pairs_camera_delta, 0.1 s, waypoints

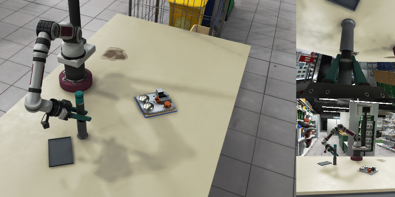R -261 72 1366, 67 23 71, -48 -59 65, 33. Camera 1820, 7 -76 -64

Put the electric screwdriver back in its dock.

position x=-1 y=+3 z=+2 rotation rx=-0.1 ry=-0.1 rz=+0.0 grip=-33
